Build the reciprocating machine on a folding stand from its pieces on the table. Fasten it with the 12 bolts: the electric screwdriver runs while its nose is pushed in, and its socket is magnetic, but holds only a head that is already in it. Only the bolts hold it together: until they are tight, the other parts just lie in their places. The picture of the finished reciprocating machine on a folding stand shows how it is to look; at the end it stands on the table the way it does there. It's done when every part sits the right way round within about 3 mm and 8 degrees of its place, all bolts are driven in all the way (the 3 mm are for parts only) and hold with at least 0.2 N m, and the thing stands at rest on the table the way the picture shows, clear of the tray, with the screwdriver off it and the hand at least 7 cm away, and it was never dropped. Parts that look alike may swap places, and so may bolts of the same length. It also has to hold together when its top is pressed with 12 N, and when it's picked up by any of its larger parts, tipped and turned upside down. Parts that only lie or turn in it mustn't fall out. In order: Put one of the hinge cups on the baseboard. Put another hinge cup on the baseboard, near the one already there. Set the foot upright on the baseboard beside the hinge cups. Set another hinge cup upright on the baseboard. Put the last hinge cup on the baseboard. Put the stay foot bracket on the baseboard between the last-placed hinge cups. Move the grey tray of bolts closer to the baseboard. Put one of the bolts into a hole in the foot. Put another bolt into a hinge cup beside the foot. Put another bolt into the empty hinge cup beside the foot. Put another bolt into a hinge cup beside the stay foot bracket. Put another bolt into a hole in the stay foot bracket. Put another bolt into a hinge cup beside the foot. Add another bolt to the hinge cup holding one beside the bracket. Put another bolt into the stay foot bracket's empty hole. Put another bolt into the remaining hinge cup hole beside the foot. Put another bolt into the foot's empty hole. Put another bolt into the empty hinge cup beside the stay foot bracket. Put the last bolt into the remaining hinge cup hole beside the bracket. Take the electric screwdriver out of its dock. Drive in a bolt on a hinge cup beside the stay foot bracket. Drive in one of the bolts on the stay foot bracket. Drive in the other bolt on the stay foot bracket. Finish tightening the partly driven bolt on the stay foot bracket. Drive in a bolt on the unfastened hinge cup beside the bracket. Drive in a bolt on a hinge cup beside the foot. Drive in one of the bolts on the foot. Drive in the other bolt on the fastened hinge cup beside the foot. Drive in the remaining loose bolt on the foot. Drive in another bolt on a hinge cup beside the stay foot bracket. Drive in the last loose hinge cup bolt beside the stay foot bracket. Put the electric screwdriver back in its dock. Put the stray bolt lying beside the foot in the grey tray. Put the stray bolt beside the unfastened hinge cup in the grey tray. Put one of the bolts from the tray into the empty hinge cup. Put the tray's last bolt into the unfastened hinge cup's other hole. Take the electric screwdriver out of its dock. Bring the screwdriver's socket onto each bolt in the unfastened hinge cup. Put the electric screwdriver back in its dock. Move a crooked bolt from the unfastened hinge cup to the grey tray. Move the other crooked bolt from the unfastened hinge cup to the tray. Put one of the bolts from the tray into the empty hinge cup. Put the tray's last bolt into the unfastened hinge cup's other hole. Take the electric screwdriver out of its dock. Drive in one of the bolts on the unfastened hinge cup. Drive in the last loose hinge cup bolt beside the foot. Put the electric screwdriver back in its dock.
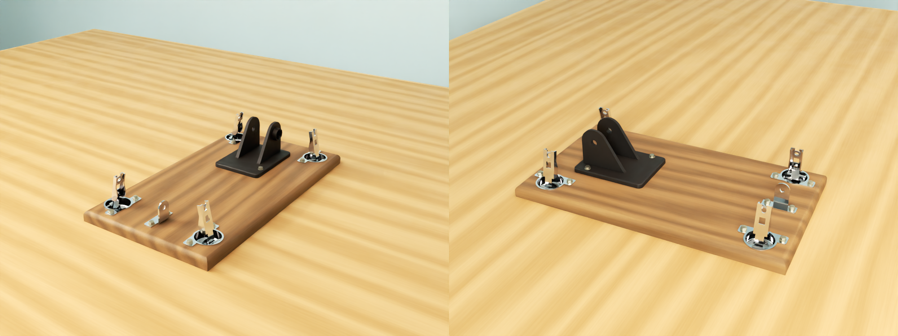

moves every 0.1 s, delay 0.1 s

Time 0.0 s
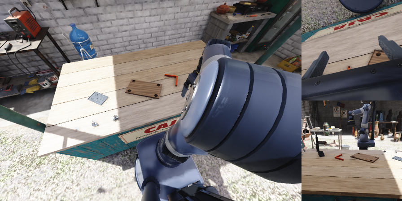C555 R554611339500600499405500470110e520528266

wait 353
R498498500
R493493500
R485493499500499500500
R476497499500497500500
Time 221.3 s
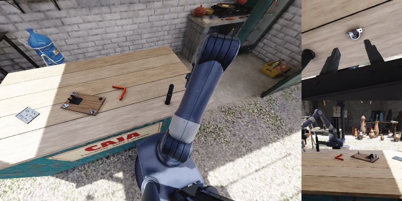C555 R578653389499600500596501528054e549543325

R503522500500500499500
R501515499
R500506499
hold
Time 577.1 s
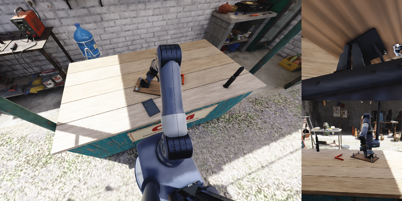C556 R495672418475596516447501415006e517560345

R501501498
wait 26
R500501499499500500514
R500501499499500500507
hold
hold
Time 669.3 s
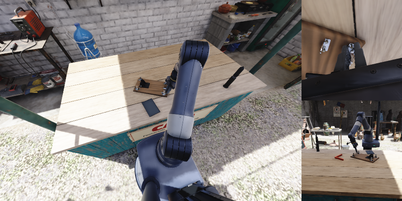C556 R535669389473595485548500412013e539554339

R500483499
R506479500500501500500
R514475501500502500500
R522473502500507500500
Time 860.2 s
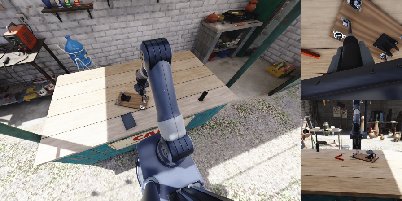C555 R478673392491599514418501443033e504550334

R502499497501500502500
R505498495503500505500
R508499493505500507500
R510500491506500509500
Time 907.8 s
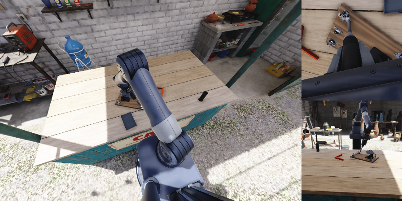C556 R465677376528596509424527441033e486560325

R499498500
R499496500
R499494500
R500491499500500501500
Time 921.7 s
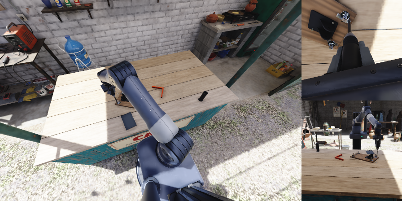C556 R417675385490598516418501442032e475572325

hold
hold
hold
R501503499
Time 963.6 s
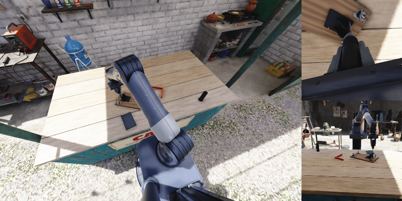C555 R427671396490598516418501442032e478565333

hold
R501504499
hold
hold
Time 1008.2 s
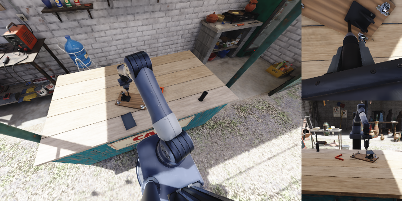C556 R446674401488598517419500442032e490566333

hold
hold
R501504499
hold
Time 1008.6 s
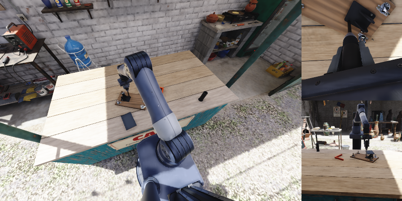C555 R443672406488598517418500442032e487564339

hold
hold
hold
hold
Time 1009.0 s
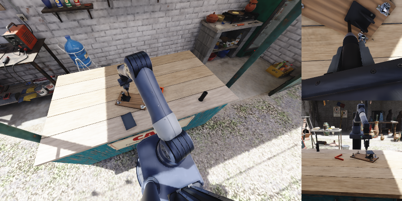C555 R443672407488598517418500442032e487564339

hold
hold
hold
hold
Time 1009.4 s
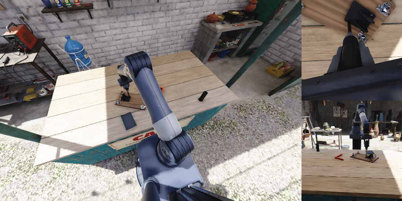C555 R443672407488598517418500442032e487564339

hold
hold
hold
hold
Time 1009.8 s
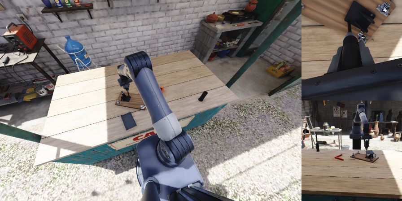C555 R443672407488598517418500442032e487564339

hold
hold
hold
hold
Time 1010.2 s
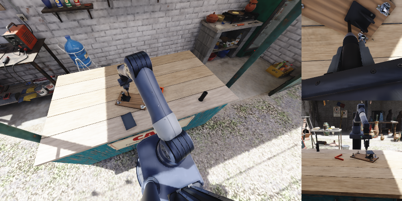C555 R443672407488598517418500442032e487564339

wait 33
R501503500
R502500500499500501500
R504498501498500503500
R507499503497500505500
R510501505495500507500
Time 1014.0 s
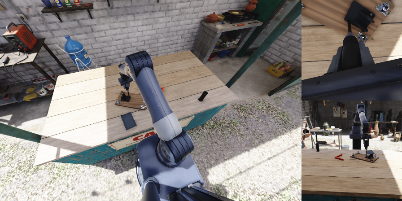C556 R447673401485598514419496442032e491566334

R512502507494500509500
R514503508493501511500
R514504508493501511500
R513504508493500511500
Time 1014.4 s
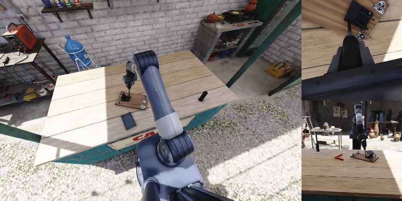C555 R449672411471596505420478444032e494566344

R511505507494500510500
R509504506495500509500
R507503504496500506500
R505502502498500504500
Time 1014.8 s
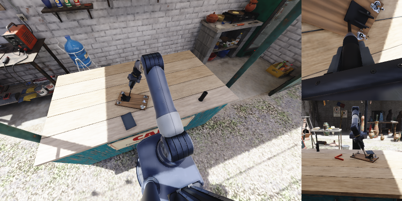C555 R454673414458591495425462446032e501571350

R503500501499500503500
R502498500
R501496500
R502494500501501500500
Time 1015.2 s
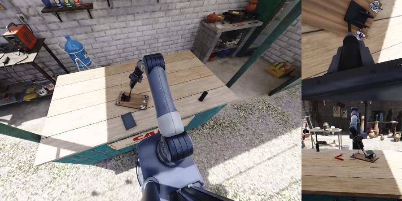C555 R455674414455589494426459447032e503573352

R502491500501501499500
R503488499501500498500
R506484499
R511481498501500498500
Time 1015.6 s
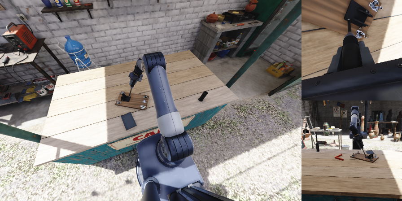C555 R456670414457590495425461447032e503571350

R519479495504500495500
R524479491506500491500
R528480489508500489500
R527484489508500488500
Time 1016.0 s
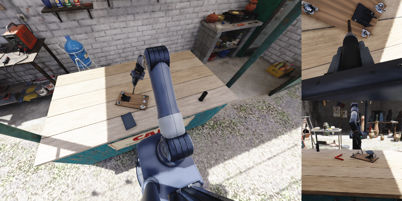C555 R464662412466594501421472445032e505561345

R525490489508500488500
R522495490507499489500
R519499491506499490500
R517502493505500492500
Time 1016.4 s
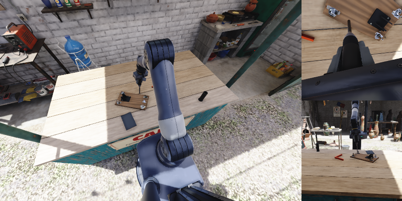C555 R475659408482598513419493442032e507551337

R512505495503501496500
R508506497
R504503499500500499500
hold
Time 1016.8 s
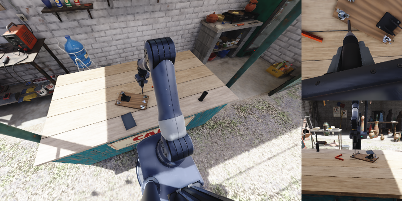C555 R479661407488598516418499443032e507550335

hold
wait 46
R501499498
R501501497
R501503497
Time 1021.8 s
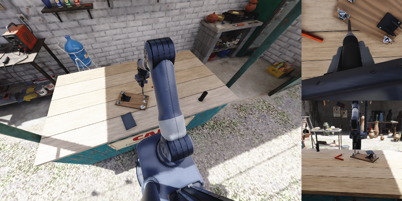C555 R479661407489598516418500443032e507550335

R501507498
R501510498
R501510499
R501508499
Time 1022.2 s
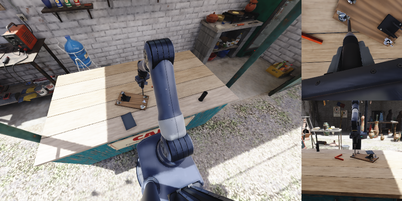C555 R479665406489598516418500442032e507551336

R501506499
R501505499
R500503499
R500502499
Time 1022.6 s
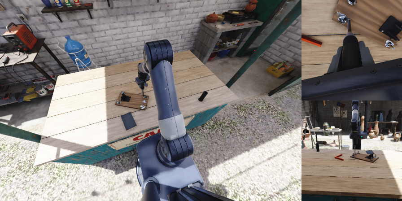C555 R479669406489598516418500442032e506553338

R501501499
R501501499
hold
R501500499
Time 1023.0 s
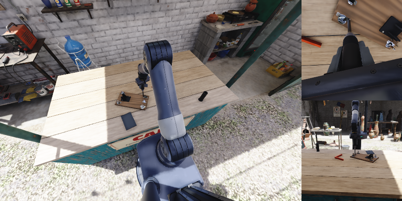C555 R479670406488598516418500443032e506554339

R501501499
R501501499
R500502499
R500503499
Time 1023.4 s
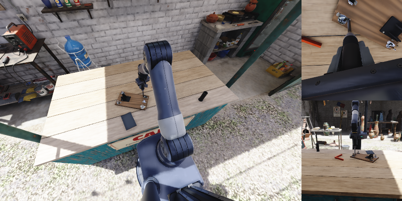C555 R479671406489598516418500443032e506554339

R501504499
R501504499
hold
hold
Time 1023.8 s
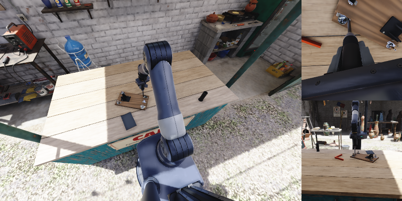C555 R479671406489598517418500442032e506554339

hold
R500503499
R501503500500500501500
hold
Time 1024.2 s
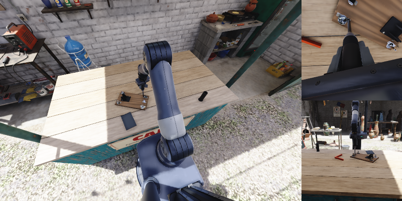C555 R479672406489598516418500442032e506555340

hold
hold
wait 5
R500502499
R500503499
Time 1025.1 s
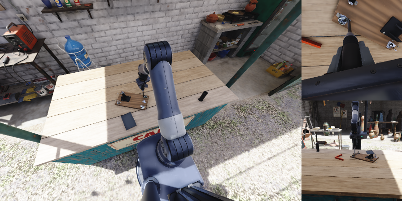C555 R480672406488598516418500443032e506555340

hold
R500504499
hold
R500504499
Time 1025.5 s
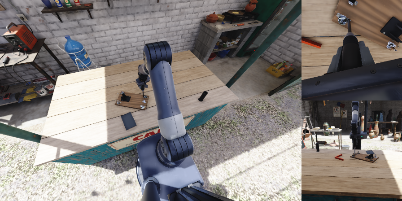C555 R479672406489598516418500442032e506555340

hold
R500504499
hold
hold
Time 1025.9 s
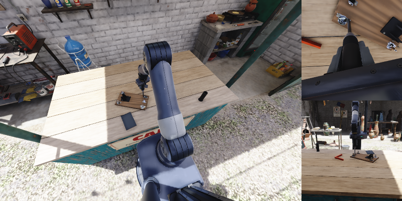C555 R479672406489598516418500442032e505555340

hold
hold
hold
R500504499
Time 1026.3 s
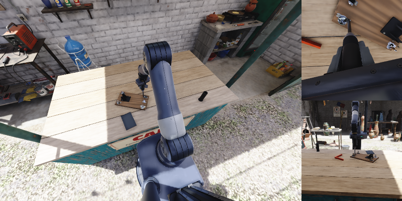C555 R479672406489598516418500442032e505555340

hold
hold
hold
hold
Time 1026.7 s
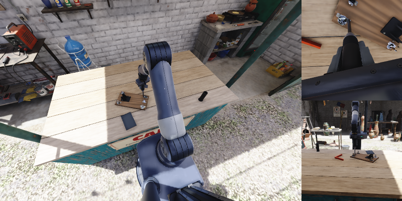C555 R479673406489598517418500442032e505555340

hold
hold
hold
R500504500
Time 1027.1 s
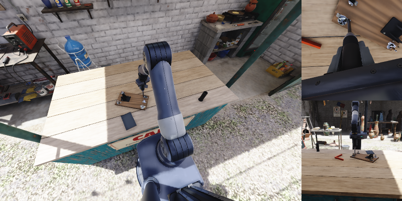C555 R479673406489598517418500442032e505555340

hold
hold
hold
hold
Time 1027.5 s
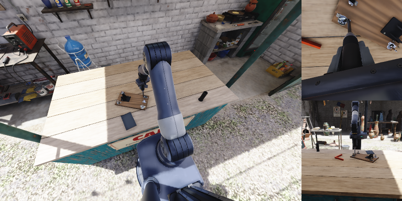C555 R479673406489598516418500442032e505555340

hold
hold
hold
hold
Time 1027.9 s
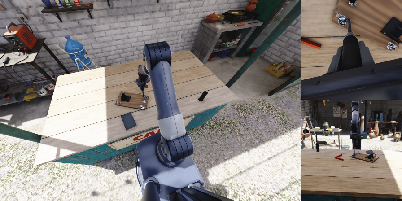C555 R479673406489598516418500442032e505555340

hold
R500504499
hold
hold
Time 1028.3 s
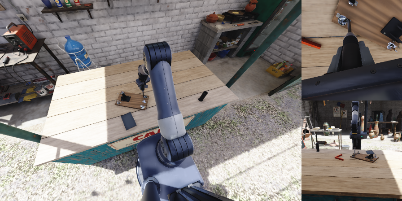C555 R479673406489598516418500442032e505555340

hold
hold
hold
hold
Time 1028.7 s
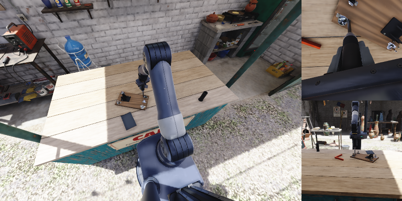C555 R479673406489598516419500442032e505555340

hold
hold
R500504499
hold
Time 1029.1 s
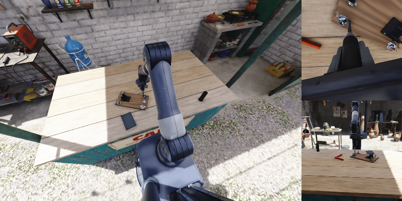C555 R479673406489598516418500442032e505555340

hold
hold
hold
hold
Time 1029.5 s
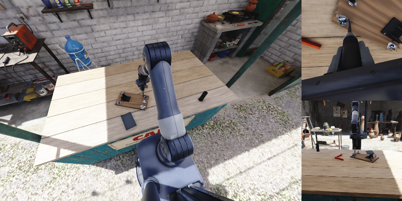C555 R479673406489598516418500442032e505555340

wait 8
R499502499501500500500
R498499498501500499500
R496498497502500498500
R493499495504500496500
R490501493506500493500
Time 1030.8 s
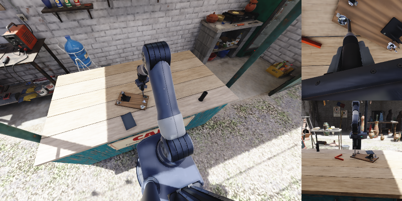C555 R479672406491598518418503443032e504555339

R488502491507500491500
R487503491507499490500
R487504491507499490500
R488504491507500490500
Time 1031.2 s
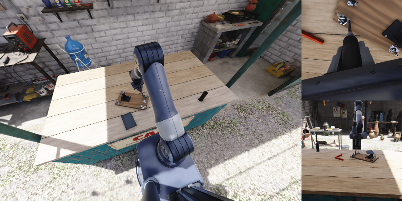C556 R477675397505596528420521443032e500556330

R490504492506500492500
R492503494505499494500
R494502495504499496500
R496501497503500497500
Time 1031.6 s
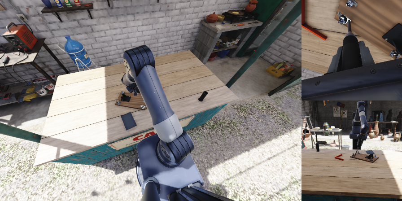C556 R472677393519591537425538446032e492558327

R497499497
R499497498
R500495499
R501494499499500501500
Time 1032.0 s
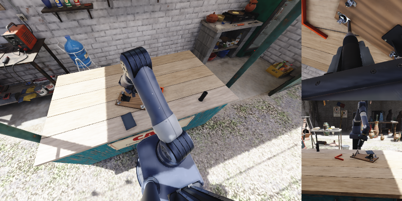C556 R471677392521589540426541447032e490558326

R500491499
R501487497499500502500
R502482493499500502500
R508478487498500503500
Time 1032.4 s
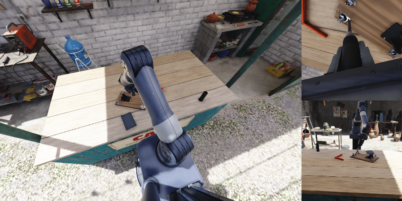C556 R470674392520590538425539447032e492556324

R514475481496500507500
R520477477493500511500
R523481476491500512500
R523485476491500513500
